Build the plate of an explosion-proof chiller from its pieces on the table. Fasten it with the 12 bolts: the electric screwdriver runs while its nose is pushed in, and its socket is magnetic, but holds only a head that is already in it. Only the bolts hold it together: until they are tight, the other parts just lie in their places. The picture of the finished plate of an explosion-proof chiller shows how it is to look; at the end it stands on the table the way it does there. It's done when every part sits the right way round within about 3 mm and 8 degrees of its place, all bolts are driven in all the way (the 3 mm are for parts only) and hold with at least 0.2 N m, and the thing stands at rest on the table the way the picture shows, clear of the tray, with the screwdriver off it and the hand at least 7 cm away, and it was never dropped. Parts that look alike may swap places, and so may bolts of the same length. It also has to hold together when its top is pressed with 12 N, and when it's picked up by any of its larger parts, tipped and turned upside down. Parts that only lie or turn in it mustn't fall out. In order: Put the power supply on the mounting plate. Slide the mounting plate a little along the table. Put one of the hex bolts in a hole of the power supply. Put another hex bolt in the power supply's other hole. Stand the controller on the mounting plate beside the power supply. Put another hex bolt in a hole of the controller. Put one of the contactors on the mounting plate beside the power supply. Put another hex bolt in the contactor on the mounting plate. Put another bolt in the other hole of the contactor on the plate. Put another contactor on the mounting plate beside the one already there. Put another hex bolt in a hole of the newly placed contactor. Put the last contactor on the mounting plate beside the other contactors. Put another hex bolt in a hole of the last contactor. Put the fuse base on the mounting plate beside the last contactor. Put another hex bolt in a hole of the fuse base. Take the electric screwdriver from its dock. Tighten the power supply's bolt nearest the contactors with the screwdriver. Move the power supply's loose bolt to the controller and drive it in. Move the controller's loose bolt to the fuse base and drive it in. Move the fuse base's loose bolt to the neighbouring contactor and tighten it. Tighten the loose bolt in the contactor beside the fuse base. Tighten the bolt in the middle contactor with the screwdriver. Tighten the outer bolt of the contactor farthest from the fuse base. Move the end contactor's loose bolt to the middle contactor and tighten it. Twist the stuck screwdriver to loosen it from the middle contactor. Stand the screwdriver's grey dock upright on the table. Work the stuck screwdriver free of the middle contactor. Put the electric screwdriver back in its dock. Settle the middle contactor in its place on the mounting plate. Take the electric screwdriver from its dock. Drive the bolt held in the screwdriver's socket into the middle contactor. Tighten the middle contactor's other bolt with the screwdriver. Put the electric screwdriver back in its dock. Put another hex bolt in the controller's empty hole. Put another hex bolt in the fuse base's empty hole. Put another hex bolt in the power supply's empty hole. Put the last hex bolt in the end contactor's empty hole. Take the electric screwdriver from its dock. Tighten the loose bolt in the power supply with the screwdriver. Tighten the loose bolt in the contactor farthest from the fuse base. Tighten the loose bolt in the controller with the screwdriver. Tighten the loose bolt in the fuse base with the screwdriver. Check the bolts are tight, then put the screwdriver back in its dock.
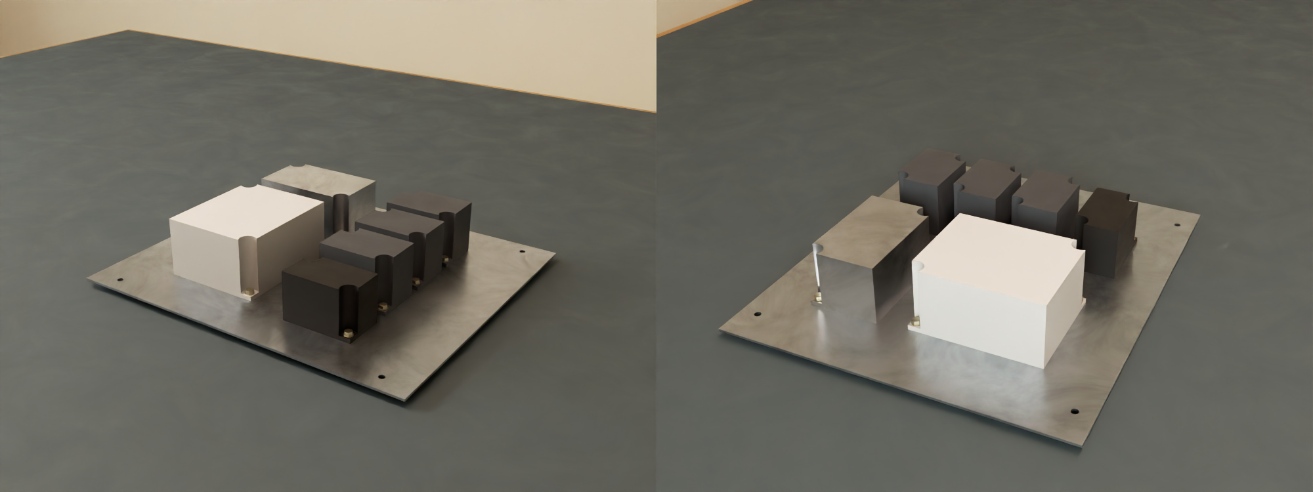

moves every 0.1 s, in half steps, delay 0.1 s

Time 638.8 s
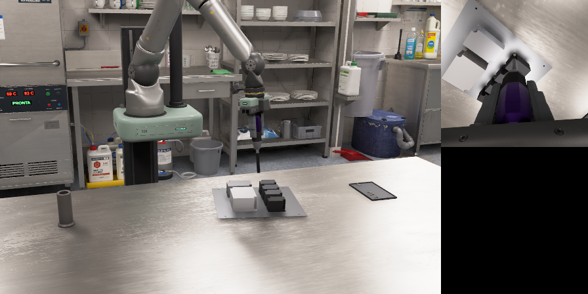C517 R534602612510599492562500579031e466481639

R500512500
R502524499
R504536499
R506542498
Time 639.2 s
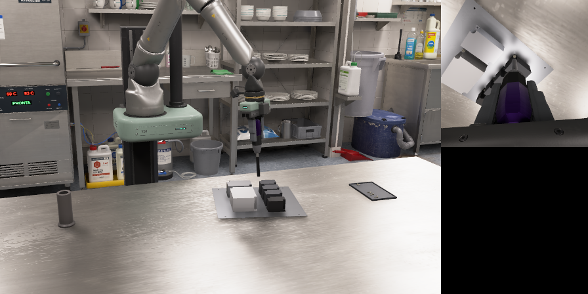C517 R534606612510599492561500579031e468482638

R505542496
R503532497
R502520499
R500510500e502508490
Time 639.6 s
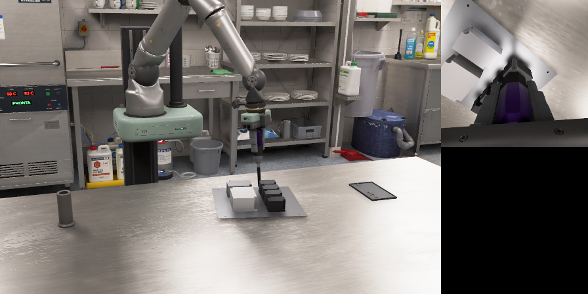C517 R535615611510599492562500579031e474487635

R500504500500496500500
R497502500500488500500
R495502504498482501500
R495502504498474501500
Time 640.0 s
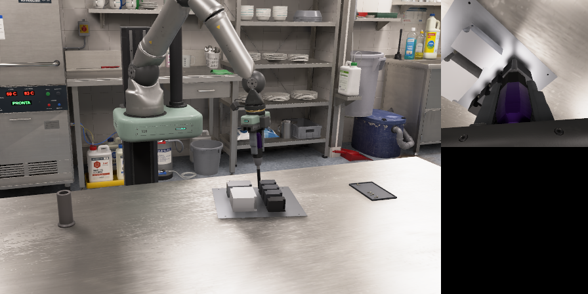C517 R535616612511599492557500582031e473488633

R495502504497464503500
R496502501495448504500
R498502504495428507500
R500502503495414507500
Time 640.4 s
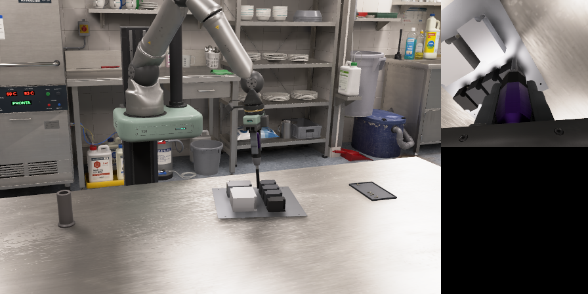C517 R533616613511599493525504597031e471488631

R500502500494410505500
R500502500494408505500
R500502500494408505500
R501502502494412505500
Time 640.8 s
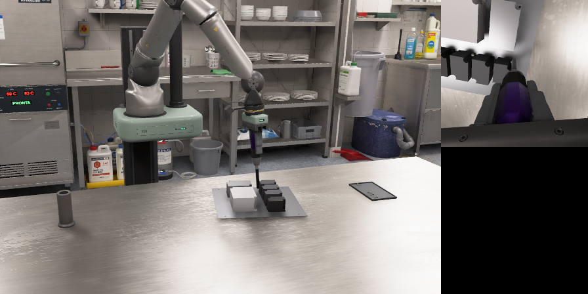C517 R532616614510599496448509585031e466491623

R503502500494418505500
R502502499495422504500
R503502497495426504500
R505502496495430504500
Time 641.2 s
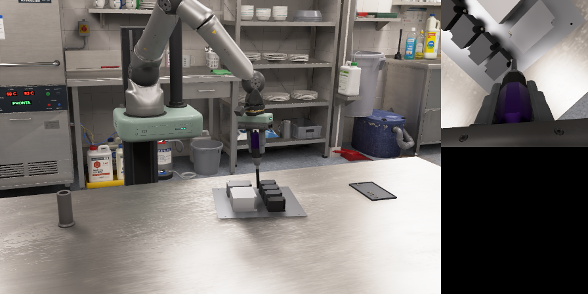C517 R531616613508600496412509546031e463494618

R505502496495436504500
R502502496496448501500e488518476
R502502496497464500500
R502502499500480500500
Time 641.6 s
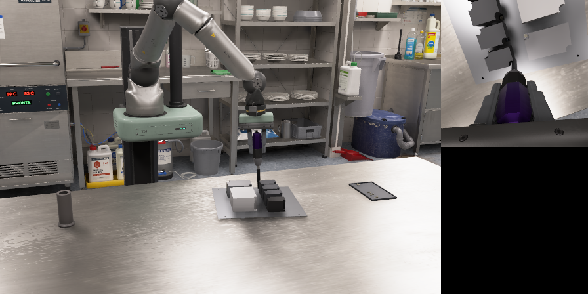C517 R531616612507600496400507503031e461498613

hold
hold
R500504500500500500500
hold
hold
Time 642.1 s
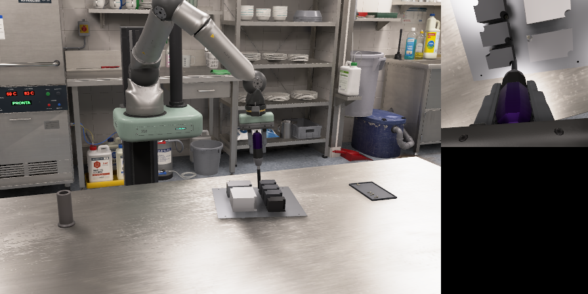C517 R531616611507600497400507496031e460499611

hold
R500502500
R500500500
R500498500500502500500
R500494500500504500500
R498488501500510500500
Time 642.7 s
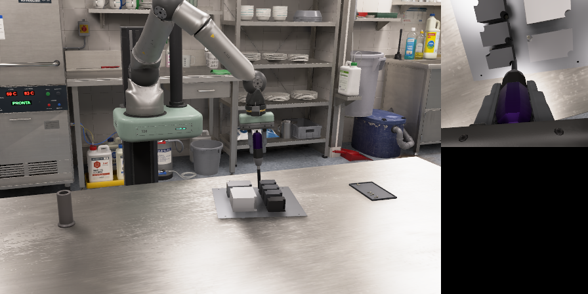C517 R531616611507600497400507497031e460499612

R497482503503532497500
R497480503505556496500
R497480500505576496500
R498480501506588495500
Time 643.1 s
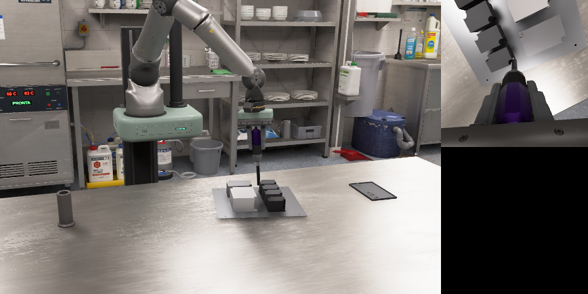C517 R531612612508600497405509528031e460495615

R498480501508594494500
R498480501508594494500
R498480501506594495500
R498480501506594495500
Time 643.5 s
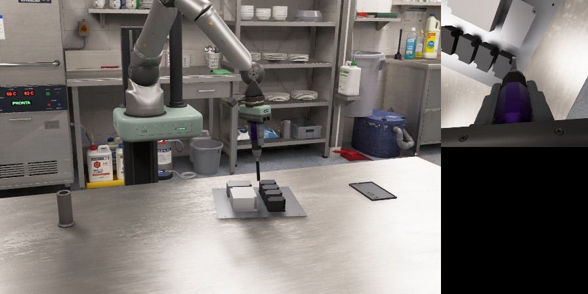C517 R532608613510599496448509585031e462488623

R498480501509594495500
R497482500508596494500
R499482498506594495500
R501482502506588495500
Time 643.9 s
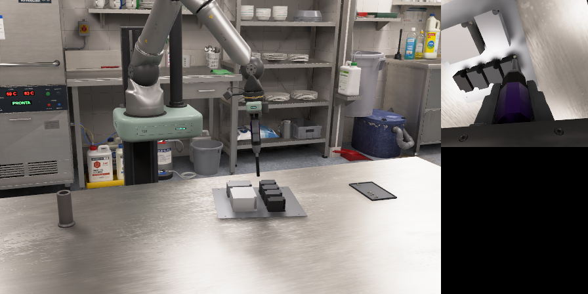C517 R533604613511599493528504596031e465482634

R500486500506568495500
R500490500505544496500
R500494500502524499500
hold
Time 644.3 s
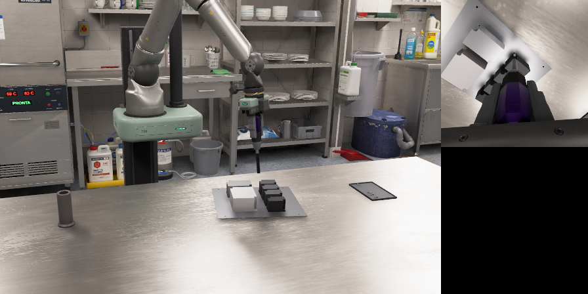C517 R534602612511599492561499579031e465481638

hold
hold
hold
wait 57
R500502500500504500500
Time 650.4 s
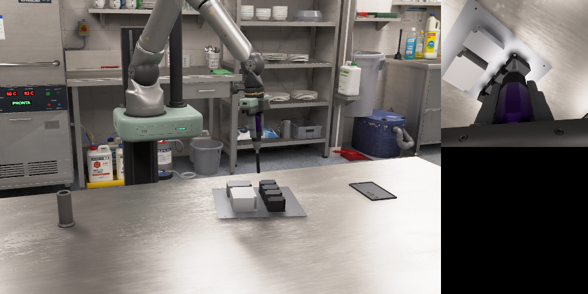C517 R534602612511599492562500579031e466481638

R499510498502514499500e505508493
R502522499503528497500
R505534496503542497500
R506540495503550497500
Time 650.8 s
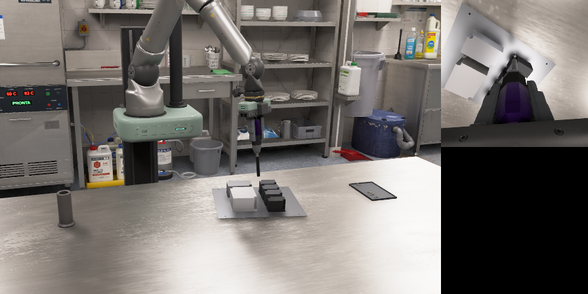C517 R534607611510599492577497564031e469483637

R508540494503548497500
R505532493503540497500
R502522496502524499500
R500512497
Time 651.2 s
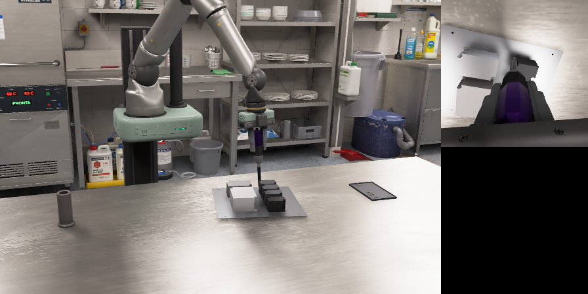C517 R535614610509599492591495540031e475486637

R499506498499494498500
R499502498497482500500
R497502500497468503500
R497502500495456504500
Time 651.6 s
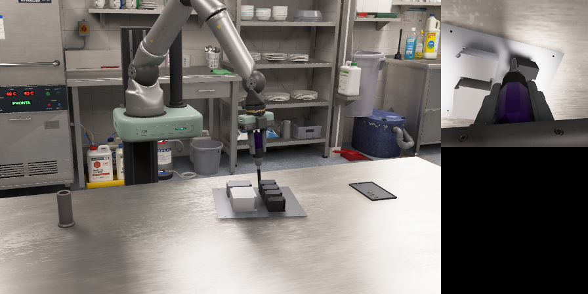C517 R535615610510599492588495547031e475488636

R496502501495446504500
R495502504494436505500
R497502505494430505500
R500502506494426505500
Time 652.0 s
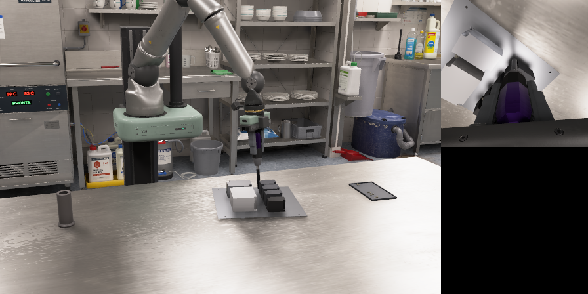C517 R534616611511599493553501585031e472488632

R501502504494422505500
R501502504494418505500
R501502504494416505500e480516464
R503504503494418505500
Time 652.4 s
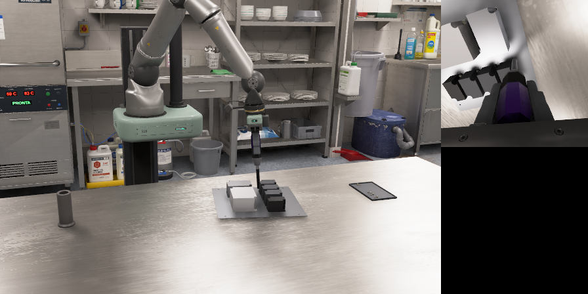C517 R533616613511599494501506600031e470489628

R503504503495420504500
R501504502495424504500
R502502499495432504500
R503502497497438503500
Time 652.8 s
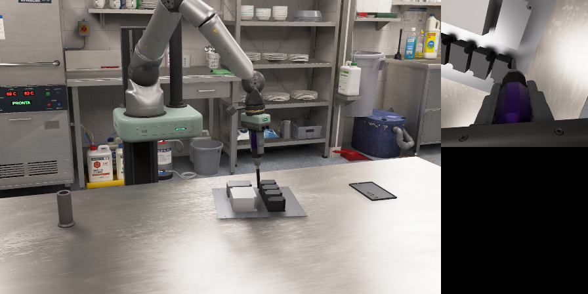C517 R532616614510599495444510582031e466492621

R502502496497442503500
R502502496497452503500
R502502499497466503500
R502502499498480501500
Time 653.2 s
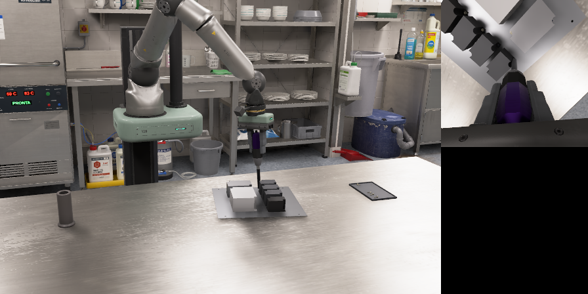C517 R532616613509600497415509553031e463495616

R502502499500492500500
hold
hold
hold
hold
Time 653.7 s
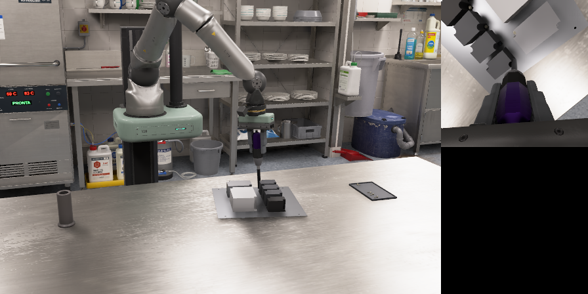C517 R532616613508600497412509546031e462496615

hold
R500502500
hold
R498498501
R498494501
R497486500502516499500
R496480501503536497500
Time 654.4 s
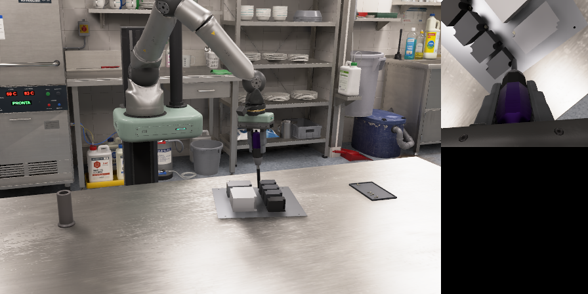C517 R531615613509600497413509548031e462495616

R496476501505558496500
R497476503505578496500
R498476501506588495500
R498476501506592495500
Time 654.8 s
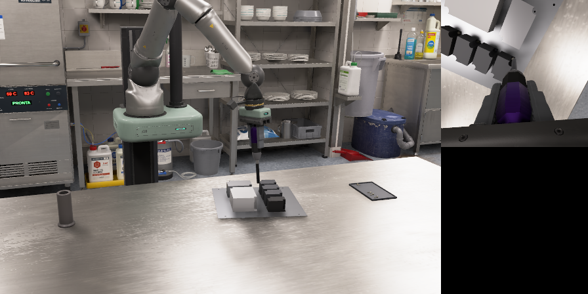C517 R532610613510599496447509585031e462490622

R497476500507592496500e504478533
R498476501508592494500
R500476500508590494500
R498476501506588495500
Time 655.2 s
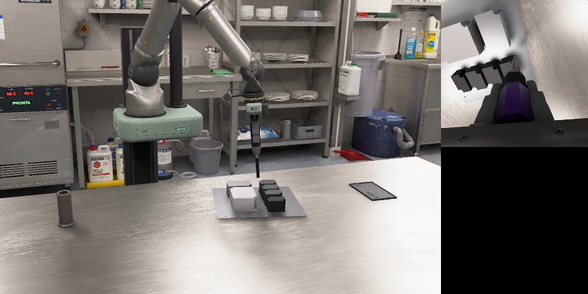C517 R533605613511599494516504599031e463485630

R500480500505572496500
R500484500503550497500
R500492500503526497500
R500496500502508499500
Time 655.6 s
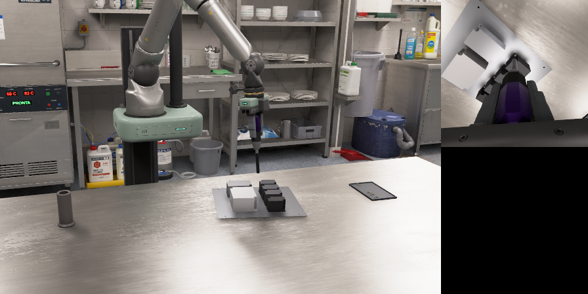C517 R533601612511599492561499579031e464481637

R500498500500502500500
hold
hold
hold
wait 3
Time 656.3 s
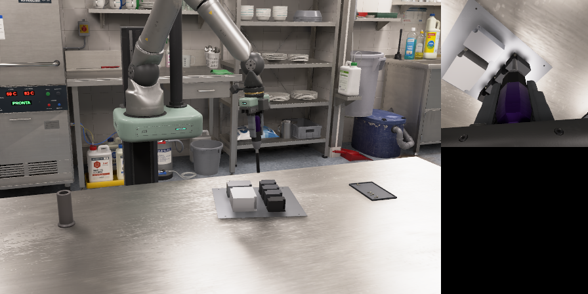C517 R533601612511599492562499579031e464481637

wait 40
R500506500500496500500
R500516500500492500500
R502528499498486501500
R504538499498480501500
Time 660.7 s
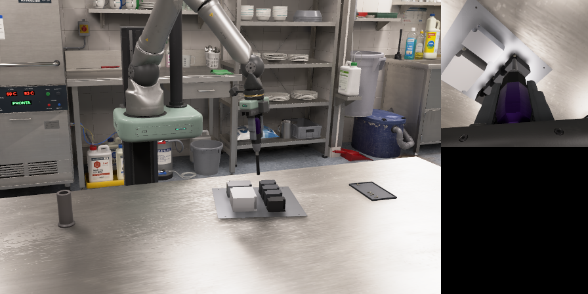C517 R534604612511599493558500581031e465482636

R506540498498480501500
R505536496498480501500
R504526499498484501500
R502518499498492501500
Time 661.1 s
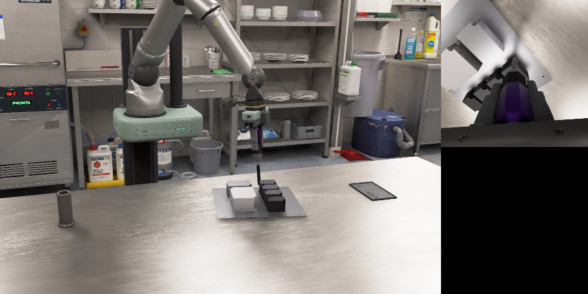C517 R534613612511599493545501589031e469487631

R502510499
R502506499
R502504499500498500500
R500502500500494500500
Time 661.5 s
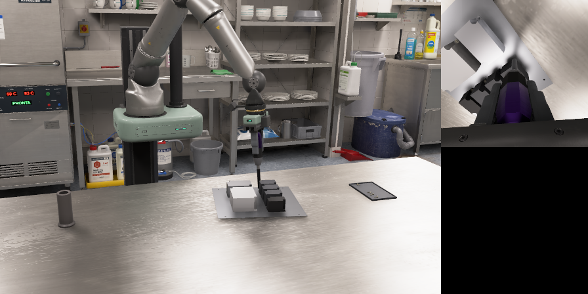C517 R535616612510599493543502590031e471489630

R500502500500490500500
R502502499500488500500
R502502499500490500500
R499502498498492501500
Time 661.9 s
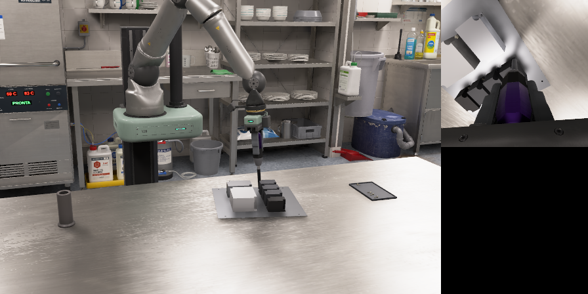C517 R535616612511599494535502594031e471489629

hold
R498502501500498500500
hold
R500502500
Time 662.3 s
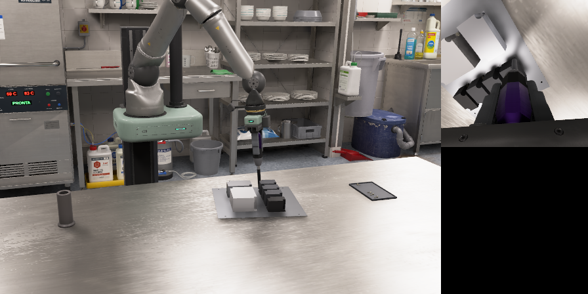C517 R535616612511599493533503594031e471489629

hold
hold
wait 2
R500500500
R498498501500496500500
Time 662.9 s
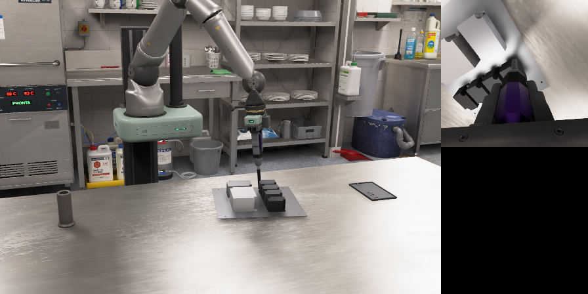C517 R535616612511599493533503594031e471489629

R498494501498490501500
R500494500498482501500
R500496500498474501500
R499498498498476501500
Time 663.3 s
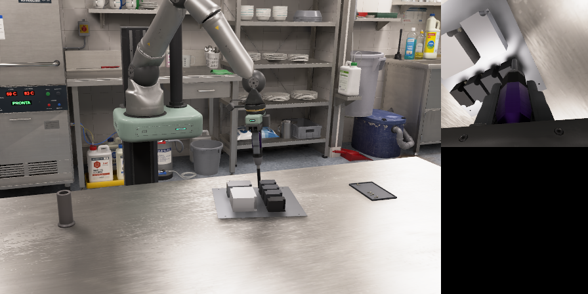C517 R534615612511599494523504597031e470489628

R499500498498482501500
R501502502498490501500
R500504500500494500500
R500502500500492500500
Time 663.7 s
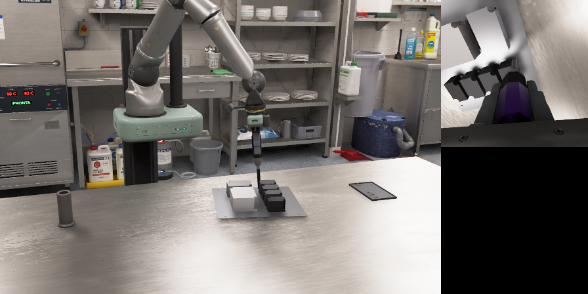C517 R534616612511599494511505599031e469490627

R500502500498488501500
R500502500498488501500
R500500500500490500500
R499500498500494500500
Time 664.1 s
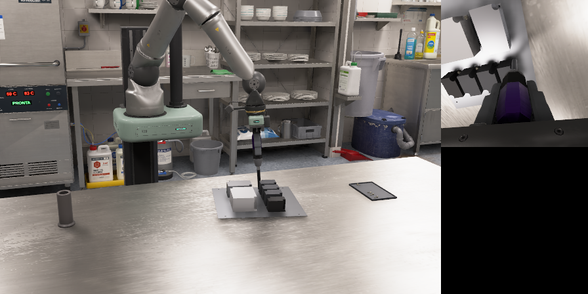C517 R534616612511599494502505600031e469490626

hold
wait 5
R500498500
R500496500
R498490501500504500500e494498500
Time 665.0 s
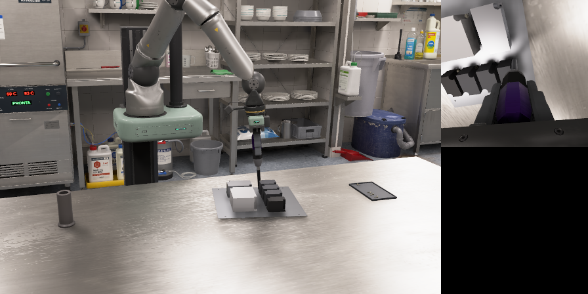C517 R534616612511599495501505600031e469491625

R498484501500508500500
R496474501502522499500
R494464502503540497500
R494456502505556496500
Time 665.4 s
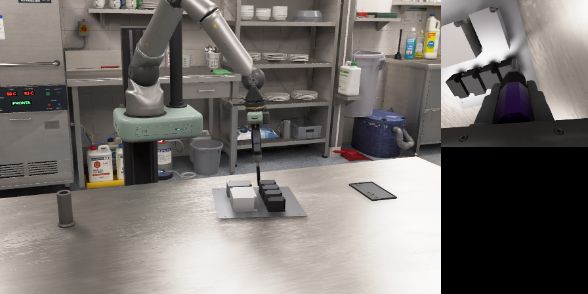C517 R534611612511599494519504598031e466487629

R498454504505568496500
R500458503505562496500
R500470503503544497500
R500482500502524499500
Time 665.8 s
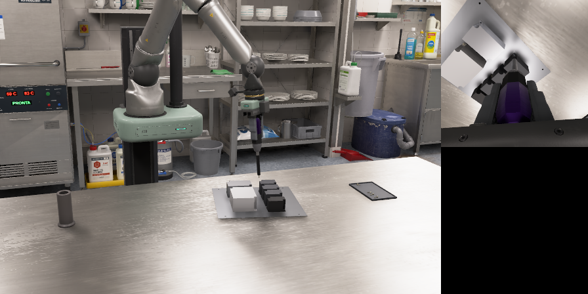C517 R534603612511599492556500583031e465482635

hold
R500498500
hold
hold
hold
